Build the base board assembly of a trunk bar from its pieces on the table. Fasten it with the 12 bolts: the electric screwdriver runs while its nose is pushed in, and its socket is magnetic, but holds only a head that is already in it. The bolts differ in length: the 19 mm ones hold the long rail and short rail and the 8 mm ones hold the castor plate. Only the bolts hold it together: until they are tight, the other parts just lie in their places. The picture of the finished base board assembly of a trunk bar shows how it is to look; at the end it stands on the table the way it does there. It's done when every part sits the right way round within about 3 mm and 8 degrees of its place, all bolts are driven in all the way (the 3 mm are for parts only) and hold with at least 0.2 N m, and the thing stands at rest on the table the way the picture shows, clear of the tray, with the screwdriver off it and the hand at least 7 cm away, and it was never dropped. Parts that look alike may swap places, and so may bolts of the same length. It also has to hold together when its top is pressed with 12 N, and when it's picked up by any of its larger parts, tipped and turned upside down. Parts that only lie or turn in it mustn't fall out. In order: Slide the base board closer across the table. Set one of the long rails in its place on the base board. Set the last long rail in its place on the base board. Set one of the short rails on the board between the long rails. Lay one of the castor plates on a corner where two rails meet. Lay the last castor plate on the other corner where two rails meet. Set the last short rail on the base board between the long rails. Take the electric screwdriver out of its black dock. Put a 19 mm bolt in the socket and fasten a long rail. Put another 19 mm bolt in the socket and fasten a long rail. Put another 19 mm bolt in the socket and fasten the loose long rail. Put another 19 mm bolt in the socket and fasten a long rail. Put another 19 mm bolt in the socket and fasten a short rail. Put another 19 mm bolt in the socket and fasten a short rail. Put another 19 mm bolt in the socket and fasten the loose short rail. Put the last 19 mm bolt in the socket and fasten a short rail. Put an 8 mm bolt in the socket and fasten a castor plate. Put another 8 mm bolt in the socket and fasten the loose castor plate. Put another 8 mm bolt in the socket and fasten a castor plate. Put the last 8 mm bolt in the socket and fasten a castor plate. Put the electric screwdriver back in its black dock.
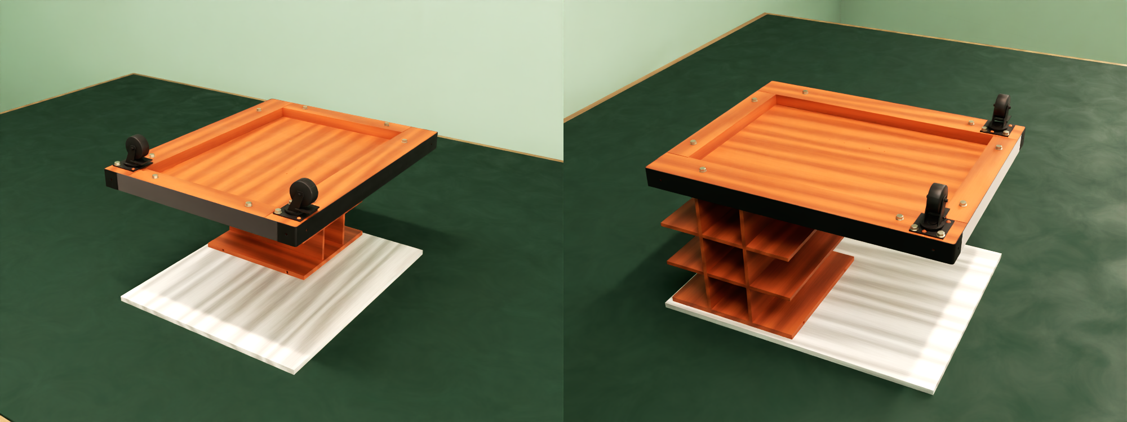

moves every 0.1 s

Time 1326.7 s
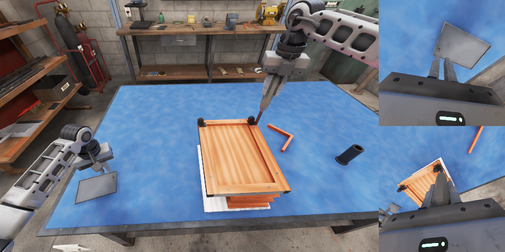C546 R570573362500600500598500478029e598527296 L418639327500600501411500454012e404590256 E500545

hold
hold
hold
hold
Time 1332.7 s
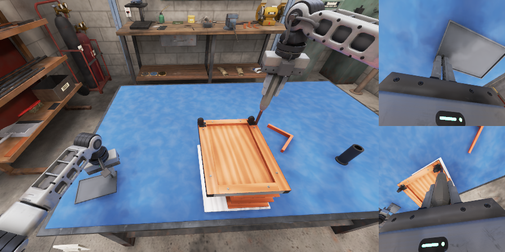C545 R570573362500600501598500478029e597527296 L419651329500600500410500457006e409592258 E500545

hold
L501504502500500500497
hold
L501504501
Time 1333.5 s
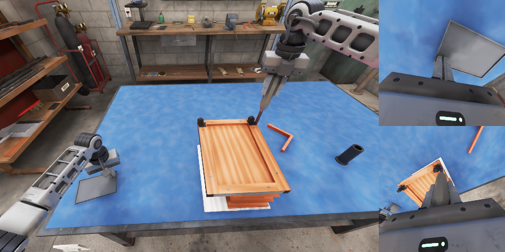C545 R570573362500600501598500478029e597527296 L419652329499600500410499457002e409592258 E500545

hold
hold
hold
hold
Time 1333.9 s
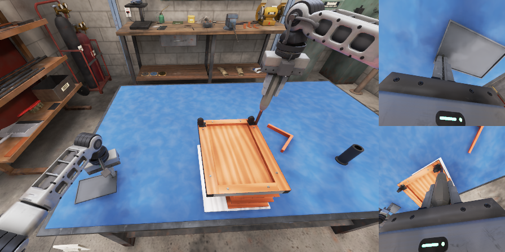C545 R570573362500600501598500478029e597527296 L419652329499600500410499457002e409592258 E500545

hold
hold
hold
hold
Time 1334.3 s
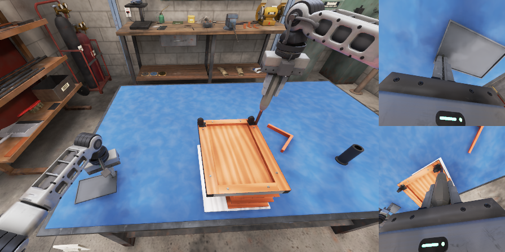C545 R570573362500600501598500478029e597527296 L419652329499600500410499457002e409592258 E500545

L501501501
L501493501
R501509500 L505484500500498497500
R501509500500500500500 L513478499500494493504
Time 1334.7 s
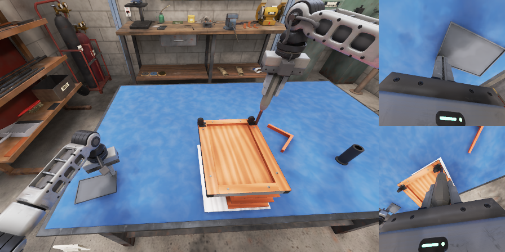C546 R570573362500600500598500478029e597527296 L421647329502600500411502455002e408592258 E500545

L525479498499489487500
L540484497497484479500
L551490496495480474500
L554492496492478472500
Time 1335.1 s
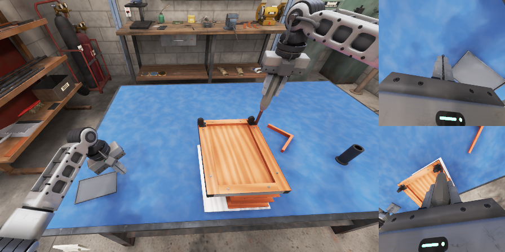C546 R570573362500600501598500478029e598527296 L439641327533594499429524434002e413595256 E500545

L553493497490478471500
L552495497488479471500
L552497495486481471500
L553495496485483471500
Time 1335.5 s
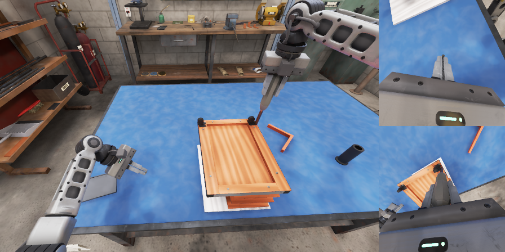C546 R570573362500600501598500478029e598527296 L461638325570571499466532412002e426601254 E500545

L552493496483485472500
L550493496481486472500
L546493496480489473500
L540493497482492476500
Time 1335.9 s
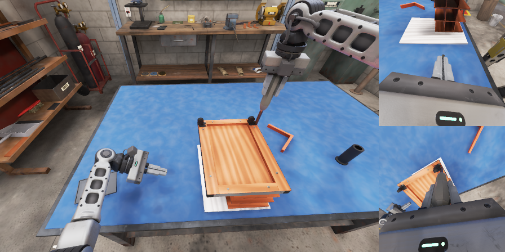C546 R570573362500600501598500478029e598527296 L481635323593537499493513401002e440604253 E500545

L532493498485494481500
L523496498490496486500
L514499499494498492500
L506500501497500497500
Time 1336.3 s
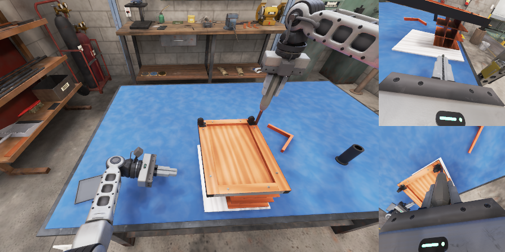C546 R570573362500600501598500478029e598527296 L489633322598521500499501400002e447604253 E500545

L501500501499500499500
hold
hold
hold
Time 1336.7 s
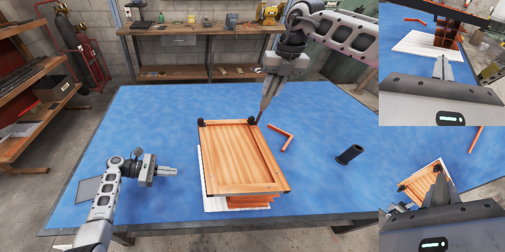C546 R570573362500600501598500478029e598527296 L490633322598520499499500400002e447604253 E500545

hold
hold
hold
hold
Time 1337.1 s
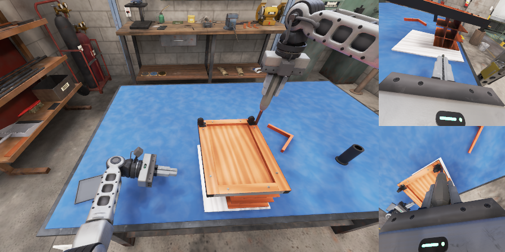C546 R570573362500600501598500478029e598527296 L490633322598520499499500400002e447604253 E500545

hold
hold
R500502500
R500494500
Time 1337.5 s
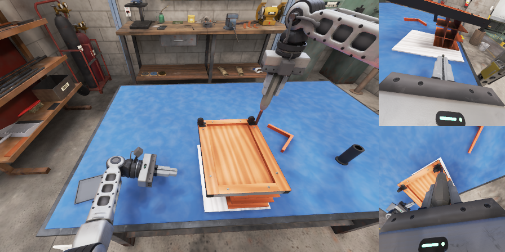C546 R570572362500600500598500478029e597526295 L489633322598520499499500400002e447604253 E500545

R500485499
R500477499
R497467497
R492465495
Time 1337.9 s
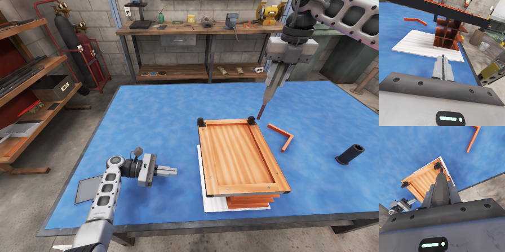C546 R569562361500600500598500478029e597522295 L489633321598520499499500400002e447604253 E500545

R479475488
R464488481
R458496478
R457498478
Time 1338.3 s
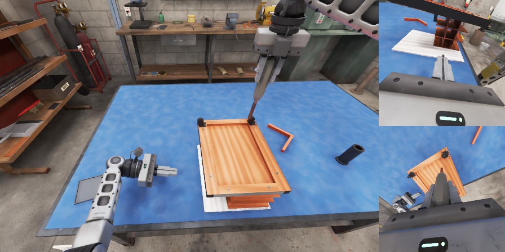C546 R557557354500600501598500478029e595520296 L489633321598520499499500400002e447604253 E500545

R456500477
R454501476
R453499476
R454497477
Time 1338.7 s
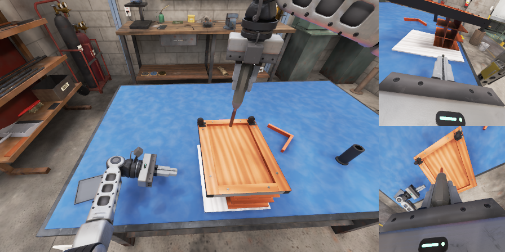C546 R538557345500600500598500478029e590520299 L489633321598520499499500400002e447604253 E500545

R456497478
R457498478
R456498478e476493508
R455497477
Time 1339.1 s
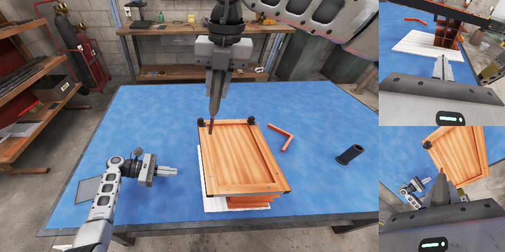C546 R516556334500600500598500478029e581518302 L489633321598520499499500400002e447604253 E500545

R455498477
R456501477
R457504478
R458507479
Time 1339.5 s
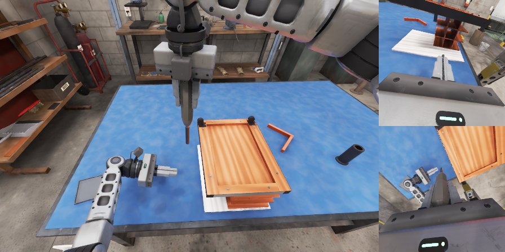C546 R497557325500600500598500478029e567516306 L489633321598520499499500400002e447604253 E500545

R467518483
R477531487
R488542493
R494546498
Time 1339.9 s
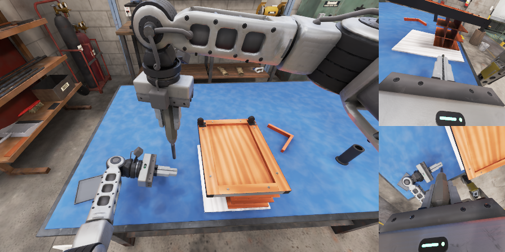C546 R489569320500600500598500478029e559522307 L489633321598520499499500400002e447604253 E500545

R498543501
R500537500
R501527500
R501518500
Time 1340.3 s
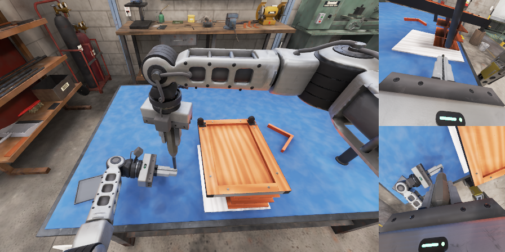C546 R488586320500600500598500478029e560530308 L489633321598520499499500400002e447604253 E500545

R500508500
R500502500
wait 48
R500500500
R501504500
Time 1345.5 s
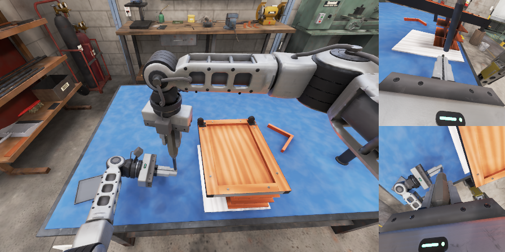C546 R488588320500600500598500478029e560531308 L489633321598520499499500400002e447604253 E500545

R502508500
R502506500
hold
hold
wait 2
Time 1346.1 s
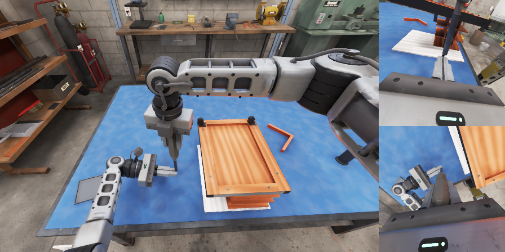C546 R489590320500600500598500478029e560533308 L489633321598520499499500400002e447604253 E500545

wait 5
R501501501
R502502502
R502503502
R501504501
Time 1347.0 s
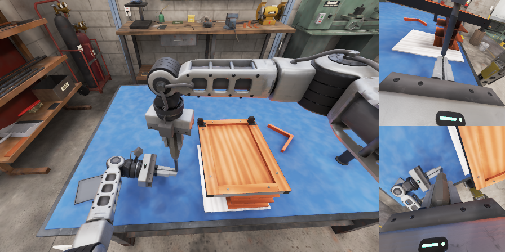C546 R490591321500600500598500478029e561533308 L489633321598520499499500400002e447604253 E500545

R500504500
R500505501
R500506501
R500507500
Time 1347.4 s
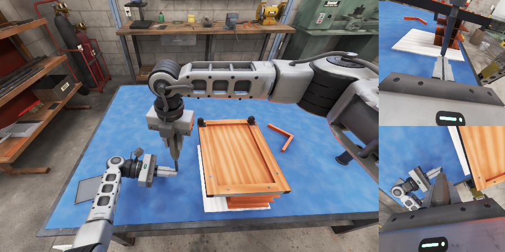C546 R490592321500600499598500478029e560534308 L489634321598521499499500400002e447604253 E500545

R500507499
R500507499
R500506500501500501500
hold
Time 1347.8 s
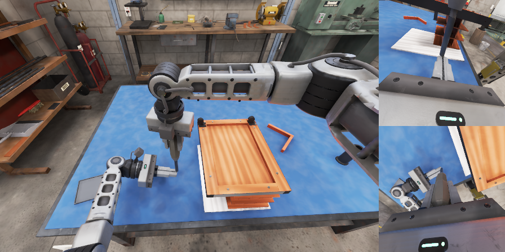C546 R490594321499600500598501478029e561534308 L489634321598521499499500400002e447604253 E500545

hold
hold
R500501499
R500498499
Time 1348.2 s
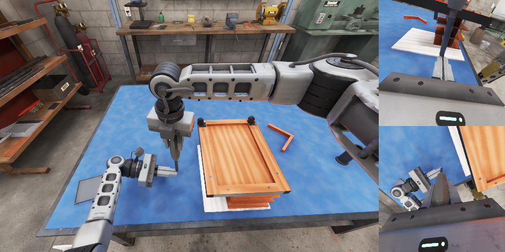C546 R490594322499600500598501478029e561534308 L490634321598522499499500400002e447604253 E500545

R500499498 L500497500
hold
hold
hold
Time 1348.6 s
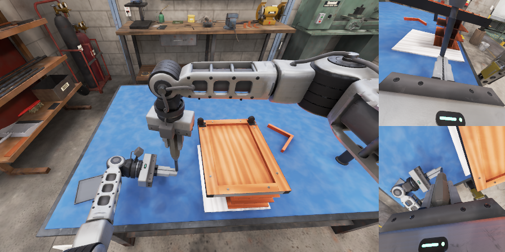C546 R490592321499600501598501478029e561534308 L490633322598520499499500400001e447604253 E500545

hold
hold
hold
hold
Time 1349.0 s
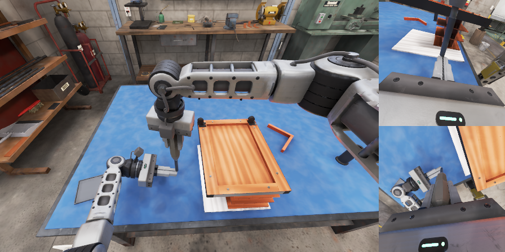C546 R490592321499600501598501478029e561534308 L490633321598521499499500400001e447604253 E500545

hold
hold
hold
hold
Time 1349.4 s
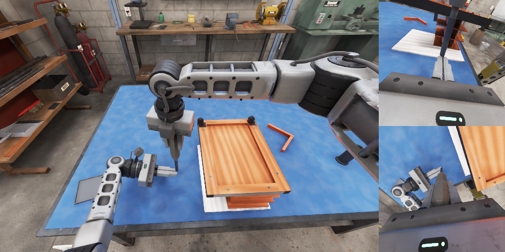C546 R490592321499600501598501478029e561534308 L490634321598521499499500400001e447604253 E500545

hold
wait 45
R500501499
R500499499
R500496499
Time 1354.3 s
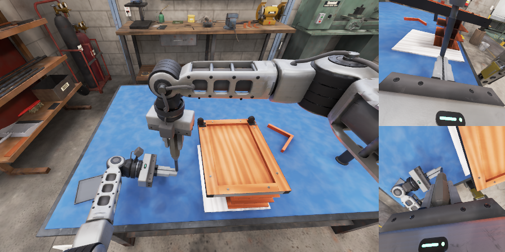C546 R490592321499600501598501478029e561533308 L490633321598520499499500400002e447604253 E500545

R499494499
R499493498 L500500500500500499500
L500501499500500494500
L501501499500500489500
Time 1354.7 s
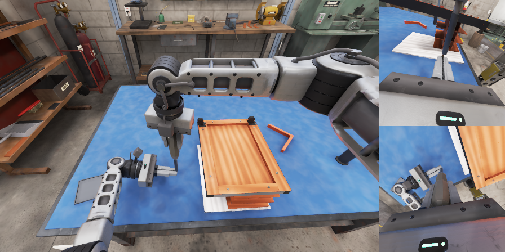C546 R489590321499600500598501478029e561533308 L490633322599514499499501400002e447603254 E500545

L500501500500500491500
hold
hold
hold
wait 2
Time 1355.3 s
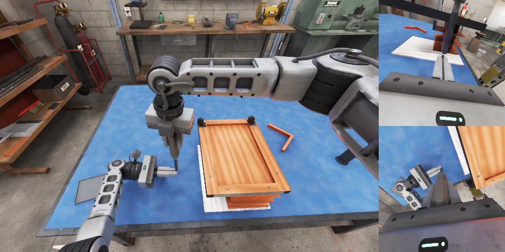C546 R489590321499600500598501478029e561533308 L490633322600508499499501400002e447603255 E500545

hold
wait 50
R499501500
R498502500
R499503500
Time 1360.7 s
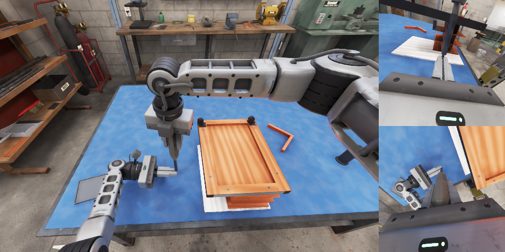C546 R489591321499600500598501478029e560533308 L490633322600509499499501400002e447603255 E500545

R500503500
R500503500
R500502500
hold
hold
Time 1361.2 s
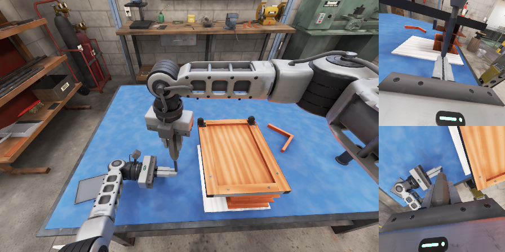C546 R489592321500600500598500478029e560534308 L490633322600509499499500400002e447603255 E500545

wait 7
R500501500
R500502500
R500504500
R500505500 L501499500500500499500
R500505500
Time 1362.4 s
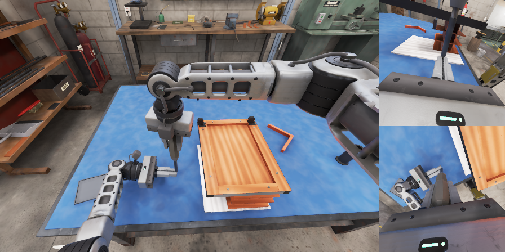C546 R489593321500600500598500478029e560534308 L490634322600509499499500400002e447603255 E500545

R500506500
R500506499
L500497500
hold
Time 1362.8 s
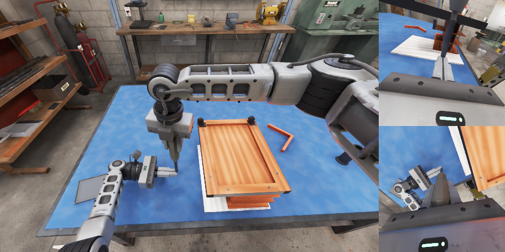C546 R489594321500600500598500478029e560534308 L490634322600509499499500400001e447603256 E500545

hold
R500502500
R500499500
R500497500
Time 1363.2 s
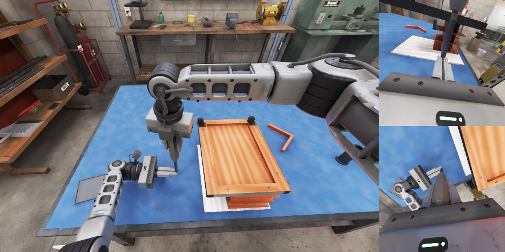C546 R489593321500600500598501478029e560534308 L490634322600509499499500400002e447603255 E500545

hold
hold
R500501500
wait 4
L500500500500500500515
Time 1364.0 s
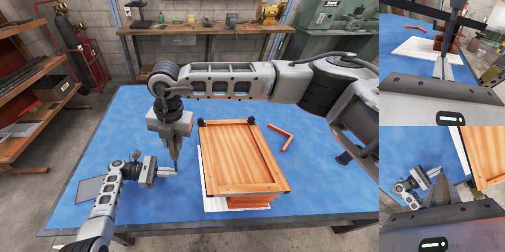C546 R489593321500600500598501478029e560534308 L490633322600508499499500400003e447603255 E500545

L500500500500500500510
hold
hold
hold
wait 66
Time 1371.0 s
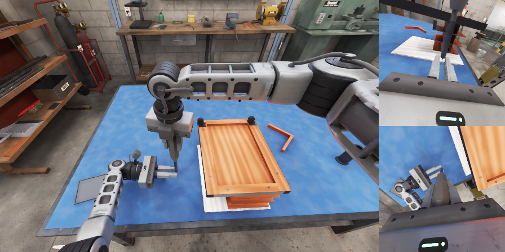C546 R489593321499600500598501478029e560534308 L490633322600508499499500400012e447603256 E500545

R500497500 L498499500
R500491500 L490498500
R500483500 L480496501501500502505
R500475500 L470490501504501508500
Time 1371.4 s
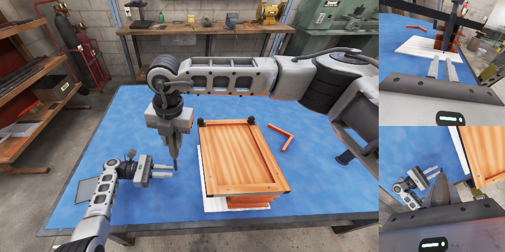C546 R489589321499600500598501478029e560532308 L484632322599511499499501400017e445603256 E500545

R499468501 L463482500507502514510e476501491
R498457501 L463475499511503522500e465500486
R497449501 L466470498514505527508e457497487
R500447501 L467467496515507530500e451491493
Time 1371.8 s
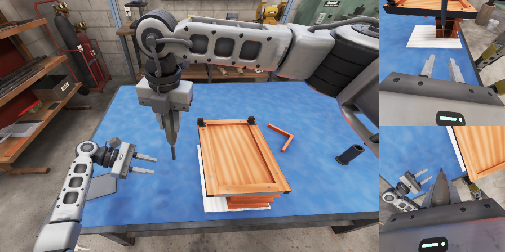C546 R488573321499600500598501478029e559524307 L470623322592539499493515401034e431603251 E500545

R504451504 L466467495514508530509e446483500
R512461514 L465467496513510530500e440473508
R520473526 L465467497512511530509e438463516
R527487536 L464466498510513530500e442453521
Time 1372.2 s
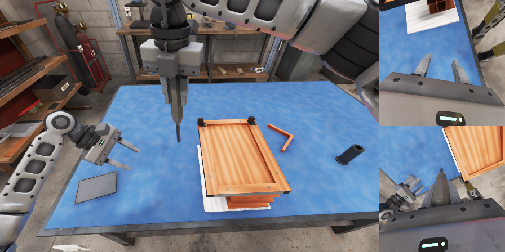C546 R493556327499600500598501478029e561516306 L456609320565576500469526408052e406592254 E500545

R530496540 L463465499508514530509e449446525
R531499541 L461463499507515530500e458442526
R531499540 L461463498506515529507e469444524
R532499541 L465465497504513526500e479451520
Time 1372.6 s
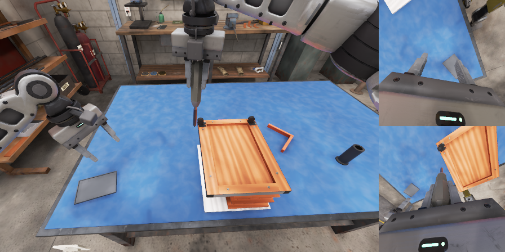C546 R506555344499600500598501478029e566516306 L439593319526597500441516421068e388568265 E500545

R530501541 L471470497502511522500e487460516
R525504535 L479478498500509516500e493471511
R517507526 L487485499500506510500e496480507
R509508514 L494493499
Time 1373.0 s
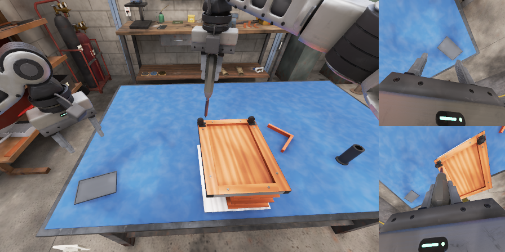C546 R517557359499600500598501478029e565517306 L430583319501600500429501429068e384555269 E500545

R503508506 L499498499500501501505
R501505502 L500500500
hold
L500500500500500500497
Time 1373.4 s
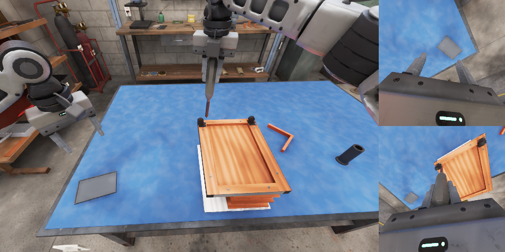C546 R518559361499600501598501478029e564518306 L430583319500600500429500430071e384554270 E500545

hold
hold
hold
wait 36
R500500499
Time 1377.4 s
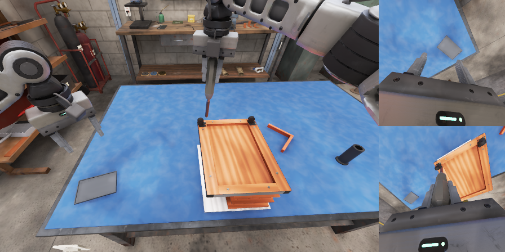C546 R518559360499600501598501478029e565518306 L430583318500600500428500430070e384554270 E500545

R500506498
R500512497
R500514497
R500512498
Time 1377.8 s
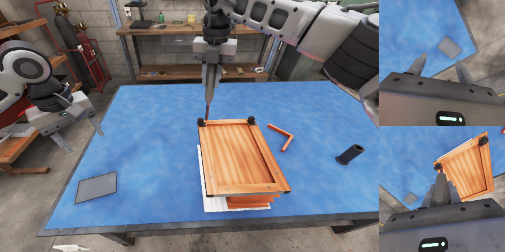C546 R518564359500600501598501478029e566521306 L430583318500600500428500430070e384554270 E500545

R500510499
R500509499
R500507499
R500506500
